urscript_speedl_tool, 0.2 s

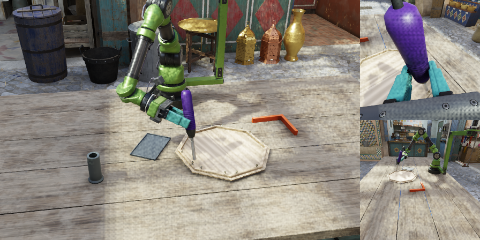R 27 611 1056, 89 32 -31, -24 -24 -94, 33. Camera 1527, 0 50 87, 100 -1 0

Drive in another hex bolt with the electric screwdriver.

speedl(in_tool([-0.001, 0.003, -0.002, 0.00, 0.00, 0.00]), a=5)
rq_move(254)
